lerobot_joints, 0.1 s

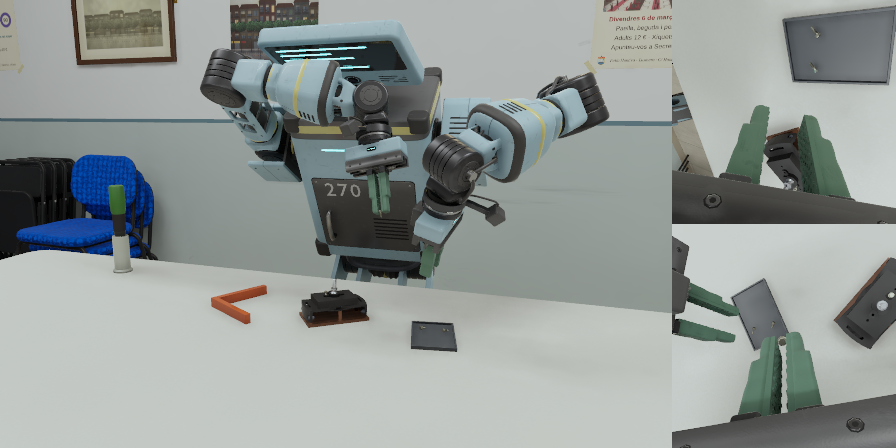R joints 147 -1 -98 101 -90 70 109, 439 126 225, 37 20 -91, -4 -97 -23, 6. L joints -36 139 57 92 132 -82 -63, 478 227 133, -39 -19 -90, 91 -24 -34, 24. Torso joints 349. Base. Camera 1408 363 397, -93 -31 -20, -32 95 0
{"right_j1.pos": 147.5, "right_j2.pos": -0.6, "right_j3.pos": -97.6, "right_j4.pos": 101.2, "right_j5.pos": -90.0, "right_j6.pos": 70.4, "right_j7.pos": 109.2, "right_grip.pos": 6, "left_j1.pos": -36.3, "left_j2.pos": 139.0, "left_j3.pos": 56.6, "left_j4.pos": 92.5, "left_j5.pos": 131.6, "left_j6.pos": -82.1, "left_j7.pos": -63.4, "left_grip.pos": 22, "t1.pos": 348.9, "forward.pos": 0.0, "left.pos": 0.0, "turn_left.pos": 0.0}

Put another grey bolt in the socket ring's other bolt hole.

{"right_j1.pos": 146.5, "right_j2.pos": 0.8, "right_j3.pos": -99.0, "right_j4.pos": 100.1, "right_j5.pos": -83.7, "right_j6.pos": 75.0, "right_j7.pos": 122.8, "right_grip.pos": 3, "left_j1.pos": -35.2, "left_j2.pos": 139.9, "left_j3.pos": 53.7, "left_j4.pos": 98.1, "left_j5.pos": 124.6, "left_j6.pos": -76.6, "left_j7.pos": -41.2, "left_grip.pos": 22, "t1.pos": 353.1, "forward.pos": 0.0, "left.pos": -0.1, "turn_left.pos": 0.0}
